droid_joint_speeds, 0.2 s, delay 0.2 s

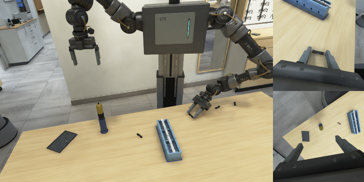R joints -15 138 8 125 -50 29 147, 388 -437 441, 0 0 -100, 1 100 0, 110. L joints 29 46 -121 116 36 -26 -153, 238 126 18, 38 -64 -67, -86 -52 0, 48. Torso joints 841. Base. Camera 1174 -75 744, -85 -13 -51, -12 99 -7

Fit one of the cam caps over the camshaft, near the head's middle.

[0.00, 0.00, 0.00, 0.00, 0.00, 0.00, 0.00, 0.00, 0.15, -0.01, 0.01, 0.23, -0.23, -0.48, 0.11, 0.53, 0.000, 0.000, 0.000, 0.00]
